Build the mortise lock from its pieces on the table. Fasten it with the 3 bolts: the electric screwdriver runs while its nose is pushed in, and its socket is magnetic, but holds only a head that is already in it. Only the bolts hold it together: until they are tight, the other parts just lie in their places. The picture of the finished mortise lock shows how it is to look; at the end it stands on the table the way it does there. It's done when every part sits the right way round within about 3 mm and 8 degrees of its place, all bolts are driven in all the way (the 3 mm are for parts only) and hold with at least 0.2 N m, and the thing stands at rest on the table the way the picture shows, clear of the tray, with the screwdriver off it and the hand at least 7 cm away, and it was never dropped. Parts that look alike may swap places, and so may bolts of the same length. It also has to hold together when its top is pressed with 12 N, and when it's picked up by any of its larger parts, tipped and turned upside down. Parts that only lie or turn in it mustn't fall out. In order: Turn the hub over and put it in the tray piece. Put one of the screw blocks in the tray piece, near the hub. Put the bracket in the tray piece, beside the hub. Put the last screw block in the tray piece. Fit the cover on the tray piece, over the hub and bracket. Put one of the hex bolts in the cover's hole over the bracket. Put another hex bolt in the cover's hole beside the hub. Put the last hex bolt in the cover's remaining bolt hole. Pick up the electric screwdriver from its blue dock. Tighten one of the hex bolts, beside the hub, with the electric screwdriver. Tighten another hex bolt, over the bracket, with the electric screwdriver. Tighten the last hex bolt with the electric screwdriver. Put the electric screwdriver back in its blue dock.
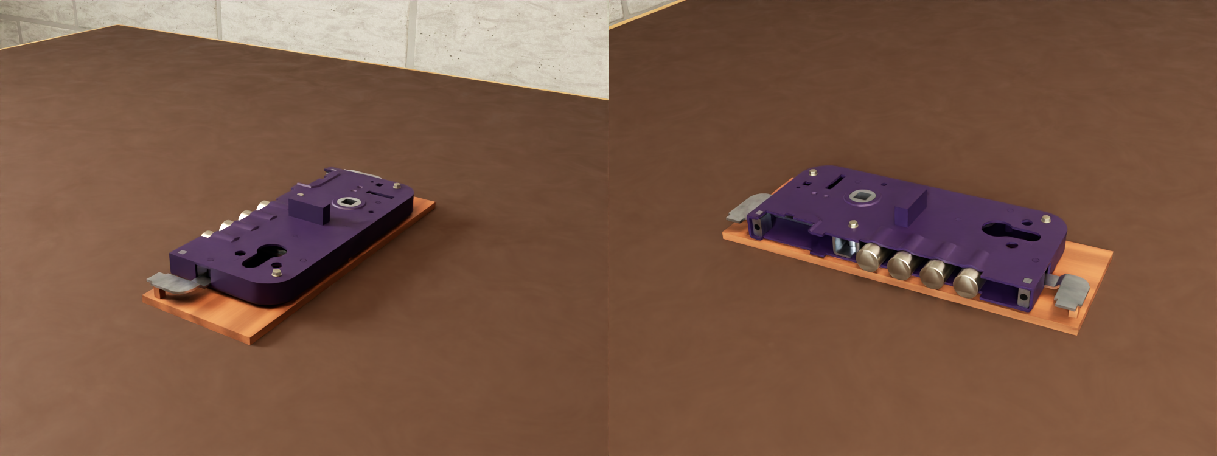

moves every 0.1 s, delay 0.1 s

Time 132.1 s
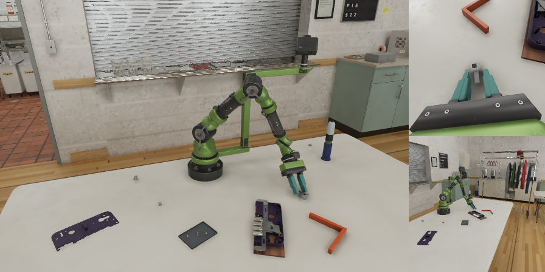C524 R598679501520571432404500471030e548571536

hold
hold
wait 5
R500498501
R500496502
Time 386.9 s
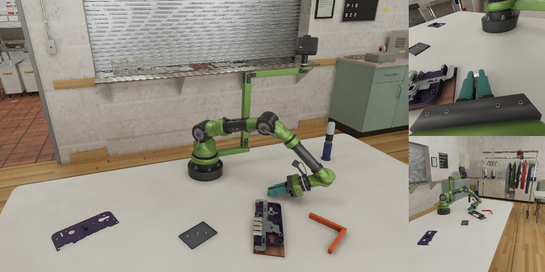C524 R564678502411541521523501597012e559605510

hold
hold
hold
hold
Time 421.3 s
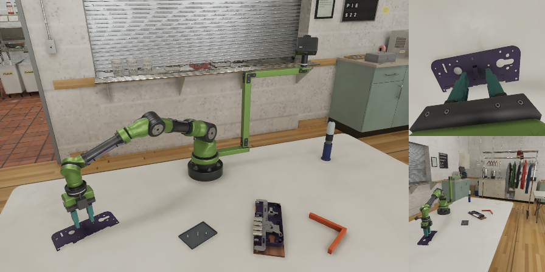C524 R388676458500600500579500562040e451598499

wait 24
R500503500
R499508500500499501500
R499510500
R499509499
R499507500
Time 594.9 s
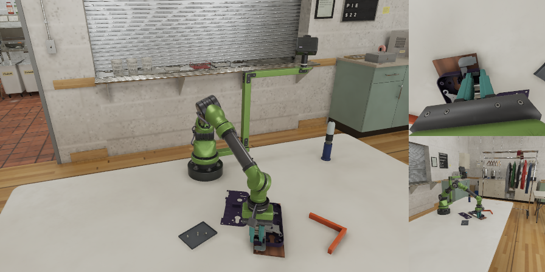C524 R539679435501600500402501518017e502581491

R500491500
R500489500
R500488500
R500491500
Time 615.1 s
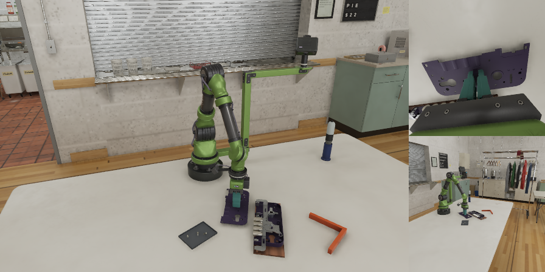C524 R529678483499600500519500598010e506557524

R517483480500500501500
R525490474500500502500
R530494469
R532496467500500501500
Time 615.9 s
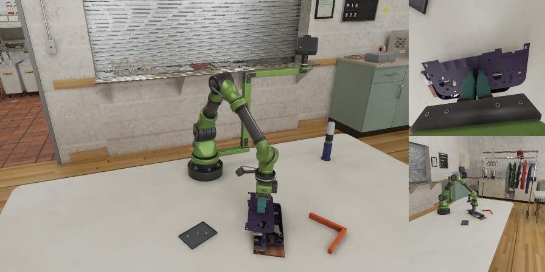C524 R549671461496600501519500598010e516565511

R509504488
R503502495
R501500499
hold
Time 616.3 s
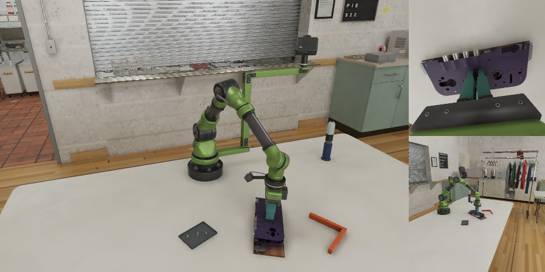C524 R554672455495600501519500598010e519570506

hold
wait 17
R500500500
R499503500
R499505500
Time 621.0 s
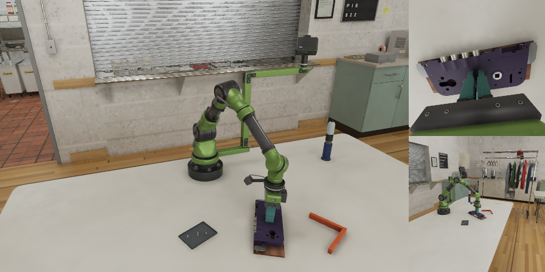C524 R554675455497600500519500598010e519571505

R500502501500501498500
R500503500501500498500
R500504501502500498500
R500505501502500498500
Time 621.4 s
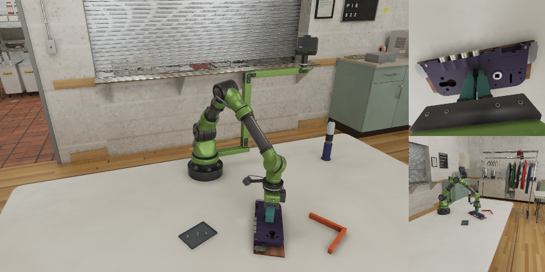C524 R554676456499600500520500598010e518570505

R500506501502500497500
hold
R500507501501500497500
hold
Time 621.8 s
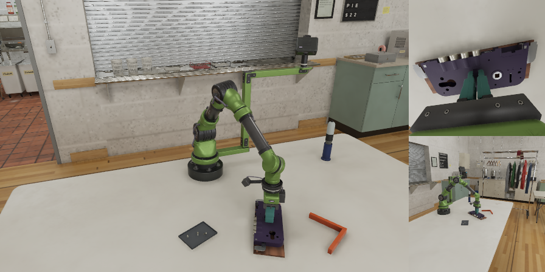C524 R554676456501600502520498598010e517570504

hold
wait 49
R500506500
R500504500500500499500
R500503500500500499520
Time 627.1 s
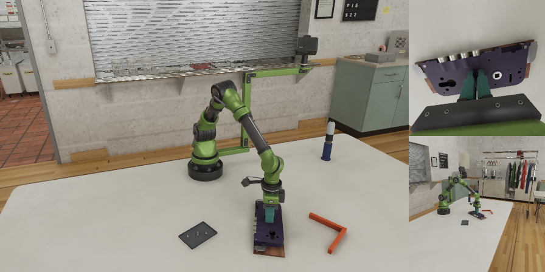C524 R554676456503600501520498598010e517570504

hold
hold
hold
hold
R499502498
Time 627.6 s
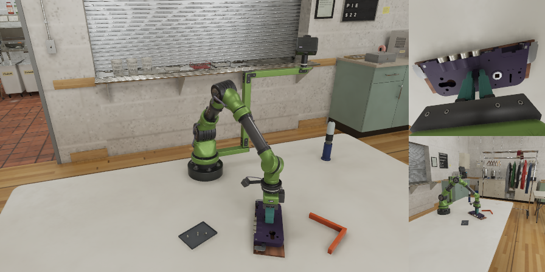C524 R554676456503600502520498598027e517570504

R499502498500500499500
hold
R499501498
R499499499
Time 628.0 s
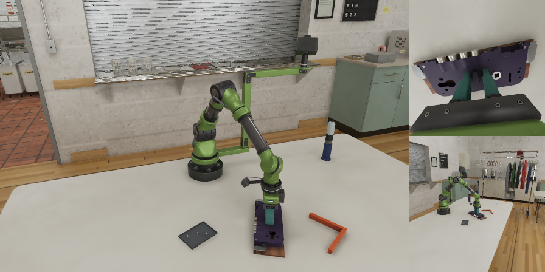C524 R554676456504600502520498598029e516570504

R499496499
R500491500
R500488500
R500489500
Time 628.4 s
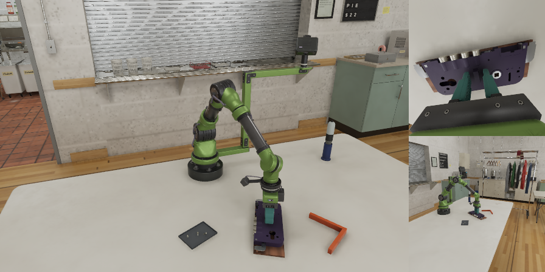C524 R554673455504600501520498598030e515569506

R500492500
hold
R500499500
hold
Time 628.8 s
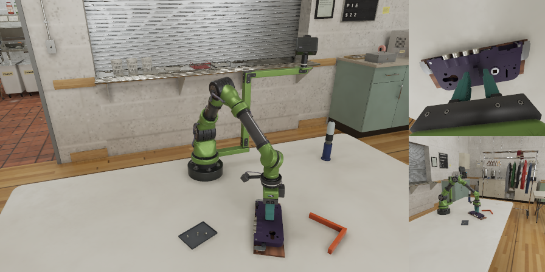C524 R554670455504600501520498598030e515568507

hold
R500500500
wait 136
R498498500500501500500
R494496500500503500496
R485495499501509500500
R476496498501516501500
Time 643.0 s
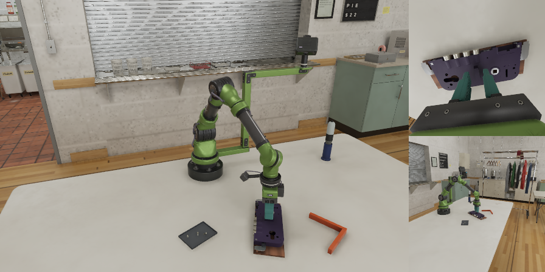C524 R552669455504600501523498597030e514567508

R467499497501522501506
R460502496501525501500
R457504496501527501500
R457504496501528502500
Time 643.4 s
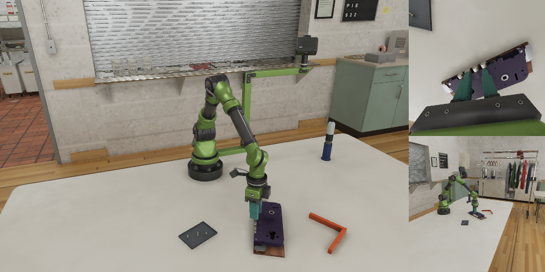C524 R537669454503600502554497584026e509565510

R456504497502528502500
R455502497501527502500
R456503497501527502500
R457504496501528501500
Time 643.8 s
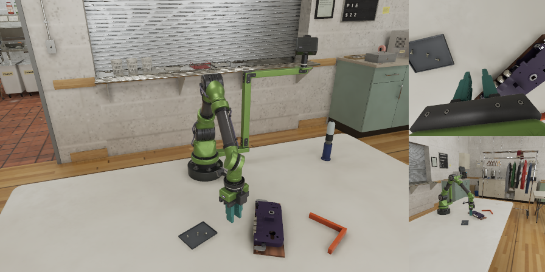C524 R517671452501600502584497554026e505564510

R456504497501528501500
R457503497500527502500
R461505497500524502500
R467508497501520502500
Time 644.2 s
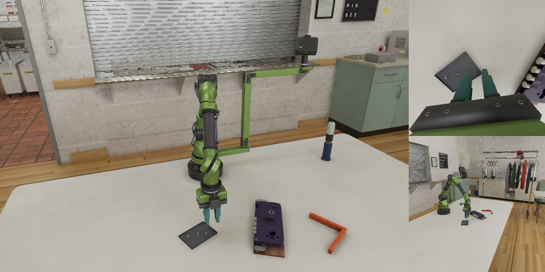C524 R501672451501600503598498520026e501564509

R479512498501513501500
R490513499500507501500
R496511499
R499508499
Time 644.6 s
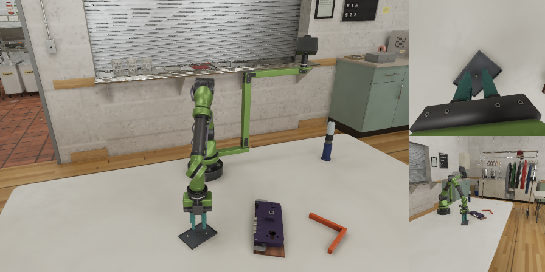C524 R491677450500600504600500498026e499568504

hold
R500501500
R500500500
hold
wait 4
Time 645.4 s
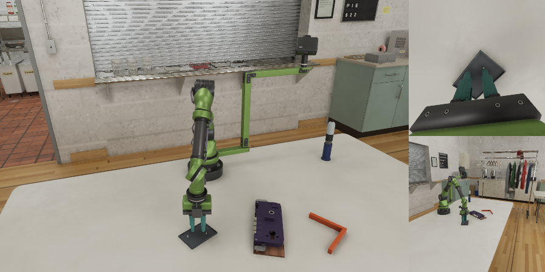C524 R491679450500600503600500498026e499568504

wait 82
R500499500
R500497501501501499500
R503495504504502499500
R506494508509504499500
R508496510512506499500
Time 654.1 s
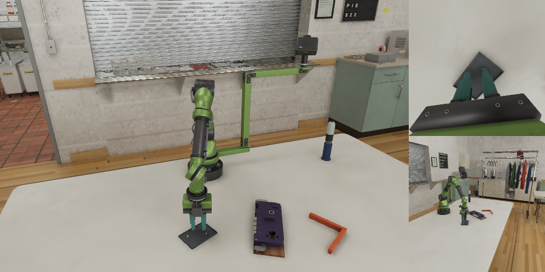C524 R492677451501599510600500495026e500568503

R509500511513507499500
R508503509511505499500
R505503505506503499500
R502502503503501500500
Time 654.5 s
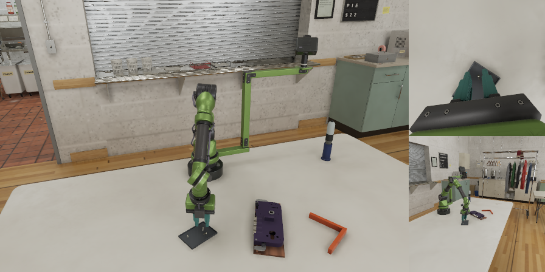C524 R495677455503597524599500487026e501571500

R500501501501500500500
hold
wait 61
R500500500500500500495
hold
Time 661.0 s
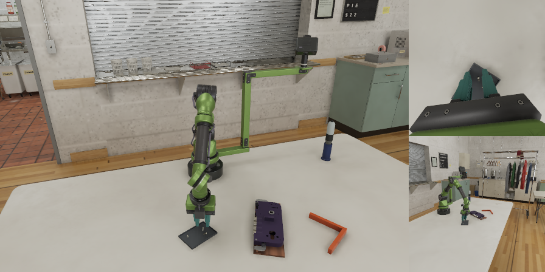C524 R495678455503597526599500487026e501572499

hold
hold
R500500500500500500495
hold
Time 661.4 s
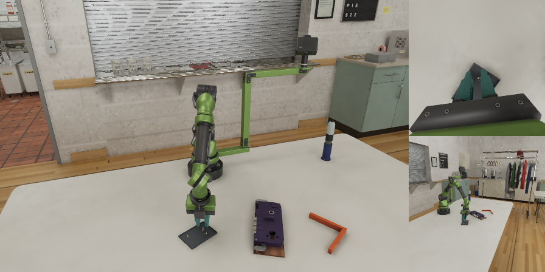C524 R495678455503597526599500487016e501572499

R500500500500500500496
hold
R501501500
R501504500500501500500
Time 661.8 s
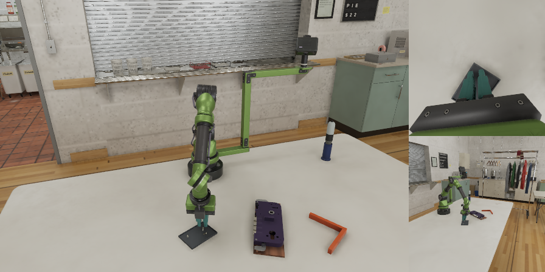C524 R495678455503597525599500487012e501572499

R501507500500502501500
R501507500500502501500
R501506500
R500505500
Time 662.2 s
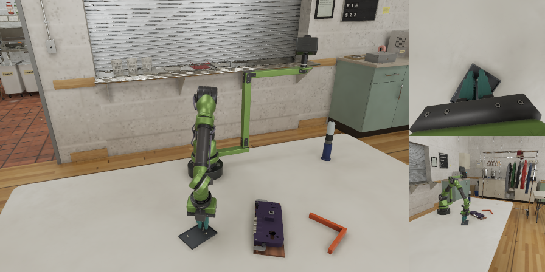C524 R495681455503597525599501485012e501573498

R500503500500501500497
R500502500500500500497
R500502500500500500500
hold
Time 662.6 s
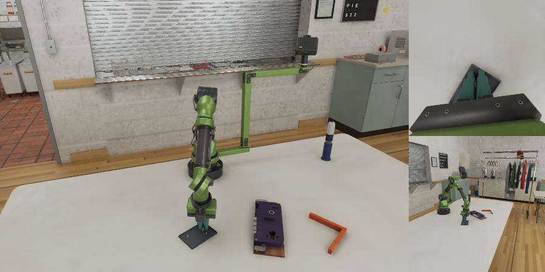C524 R496681455504597525599500485008e501573498

R499502500500500500497
hold
hold
hold
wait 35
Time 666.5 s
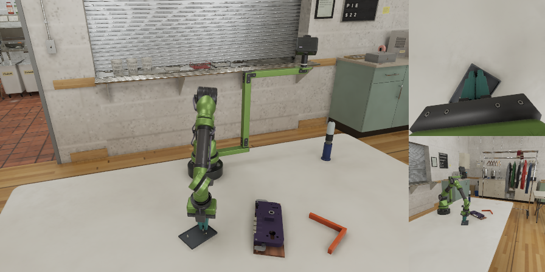C524 R496681455504597525599500484006e501573498

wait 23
R500498501
R500493501
R503486501501502499500
R507480501501504497500
R516483502503508493500
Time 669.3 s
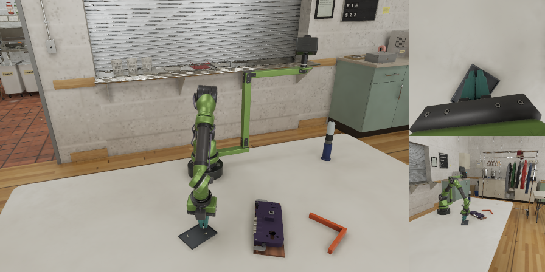C524 R497677456505596526598499483006e501571500

R525489503506513489500
R532495505509517486500
R535497506511519484500
R537497507513519484500
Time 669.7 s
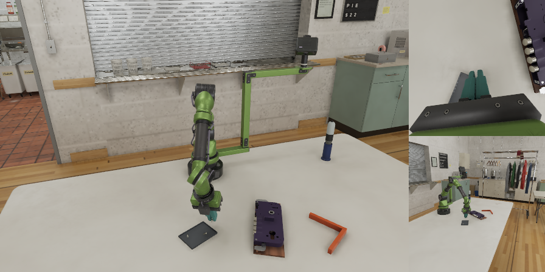C524 R506673457524592531593488465006e499571500

R537497507514518484500
R537497507516517485500
R536496507517516485500
R536495507518515485500
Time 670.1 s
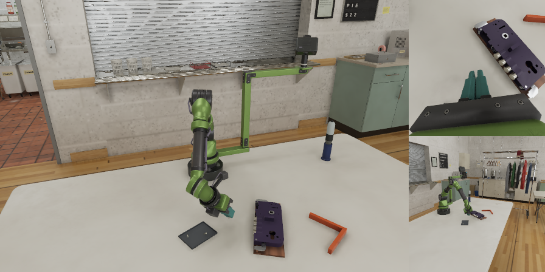C524 R524671461556573540573479435006e496577494

R536496507519514485500
R535496507520513486500
R533495507521511486500
R529496506519509487500
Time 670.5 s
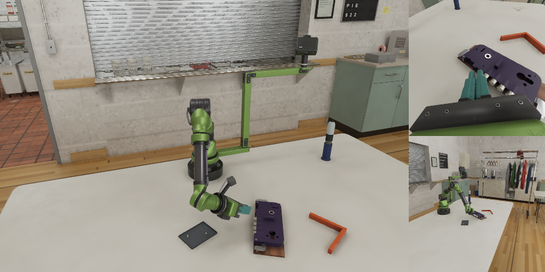C524 R538669464576549543556486418006e495583490

R525499504516507490500
R517502502511504493500
R509503501506502496500
R503503500
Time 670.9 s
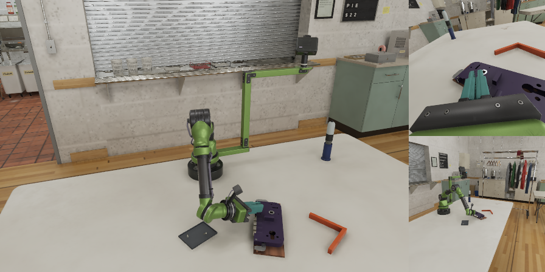C524 R549669466586526544546499411006e495590485

hold
hold
hold
hold
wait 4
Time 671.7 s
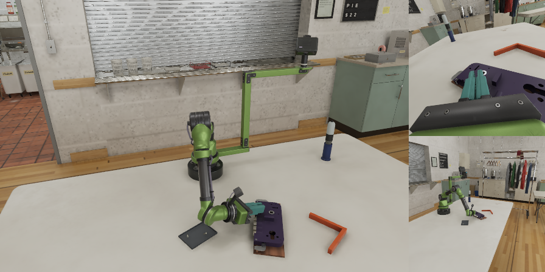C524 R550670466587524544545500411006e495591484

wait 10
R500501500
R501503500500499499500
R501504499
R500504499
R500503500
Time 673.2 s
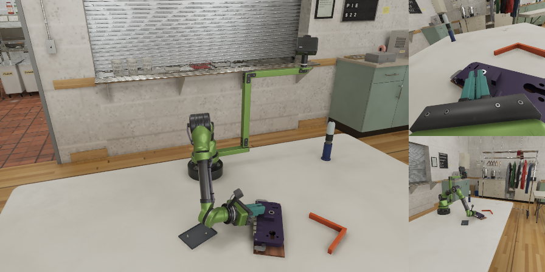C524 R550671465586524545546500411006e495593483

R500502500
R500502500
hold
R500501500
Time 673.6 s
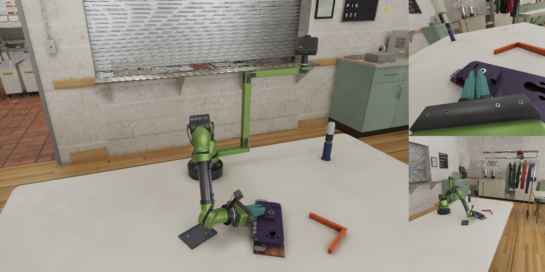C524 R550672465586524544546500411006e495594483

hold
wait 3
Re495501500
hold
hold
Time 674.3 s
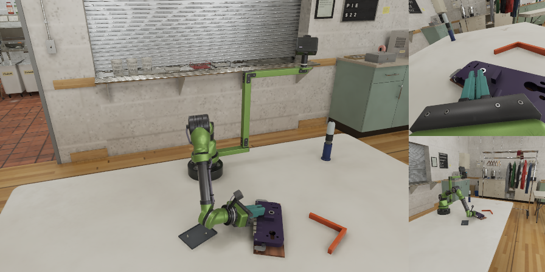C524 R550672465586524545546500411006e494594483

hold
R500500500500500500507
hold
hold
hold
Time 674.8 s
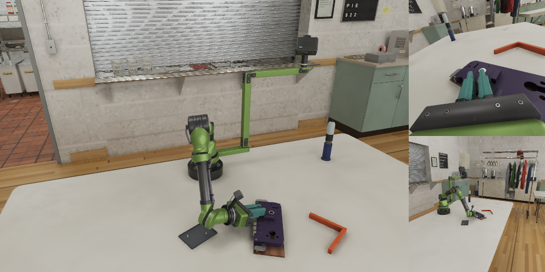C524 R550672465586524545546500411013e494594483

hold
R500499500
R500496500500500500509
R500493500
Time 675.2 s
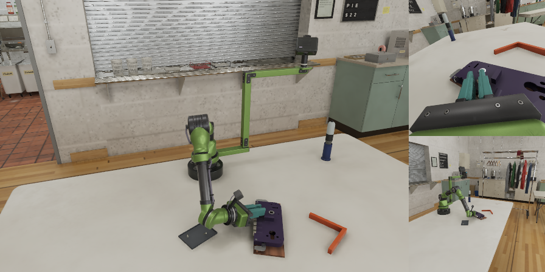C524 R550672465586524545546500411019e494594483

R500490500
R500489500
R500489500
R500492500
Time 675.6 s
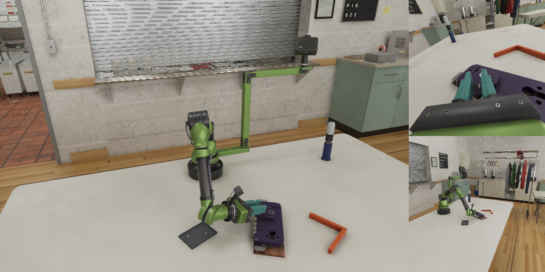C524 R550667465586524544546500411022e494590485

hold
hold
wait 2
Re495501500
hold
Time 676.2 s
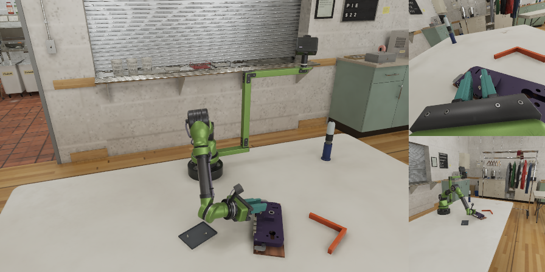C524 R550666465586524545546500411022e493590485

hold
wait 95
R499499500
R498497499500500502504
R492497497498500506500
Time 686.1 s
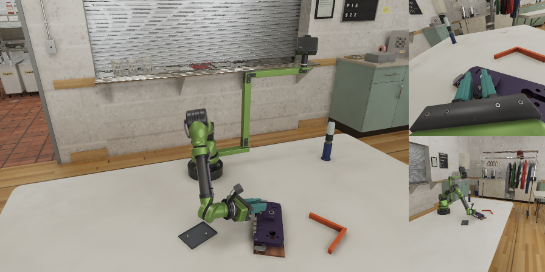C524 R549665465586525544546500411022e492589486

R484498496496501511500
R476502493494501517500
R471506489493501522500
R466508488492502525500
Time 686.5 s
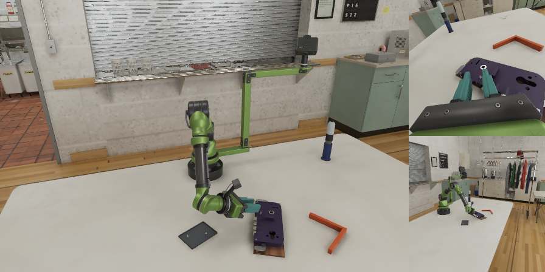C524 R540666462578548540544504410026e495581491

R463508488491502525500
R462508488491502525500
R462508488491503525500
R462507487490503525500
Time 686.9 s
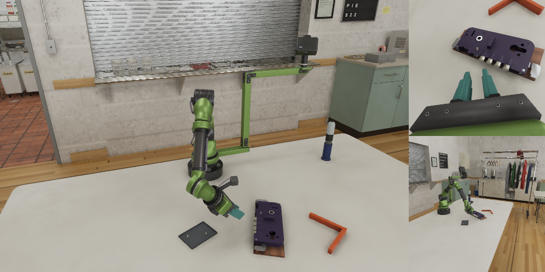C524 R525669457559575530539506408026e499575496

R461506487490503525500
R461505487490504525500
R460505486489504525500
R463505486489503523500
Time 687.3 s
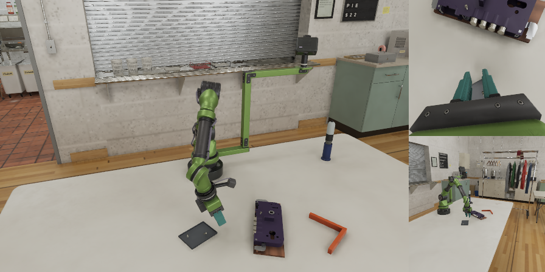C524 R508672451528595514532505405026e504570502

R468506488490503520500
R476508492493502515500
R486512495496501509500
R493513498498501504500
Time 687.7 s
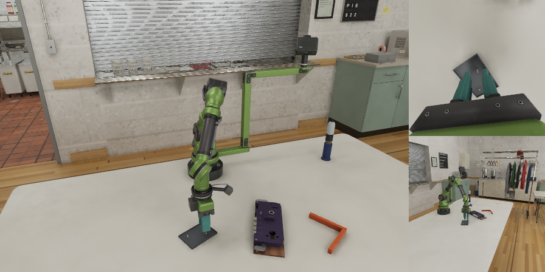C524 R496675446502600501528500404026e510568505

R497510500
R499506500
hold
hold
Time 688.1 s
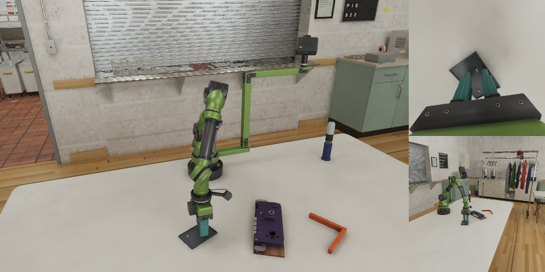C524 R495679446500600500527500404026e510570503

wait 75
R501498500
R501496500501499499500
R504495501503496495500
R507495502504493490500
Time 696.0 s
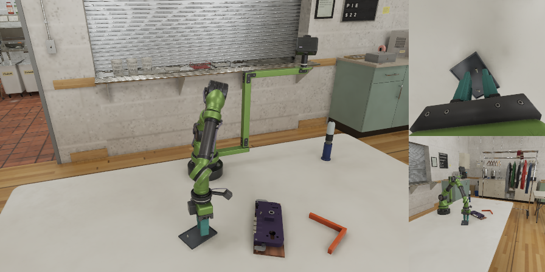C524 R496677446503600502530501404026e509570503

R509498503505491487500
R510501503505491486500
R508503502504493489500
R504503501502496494500
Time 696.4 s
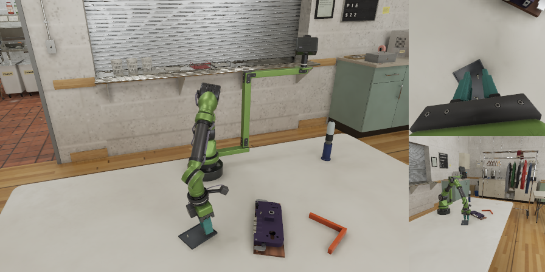C524 R499677447521597510541501409026e502572499

R501502500
R500501500500500499500
hold
hold
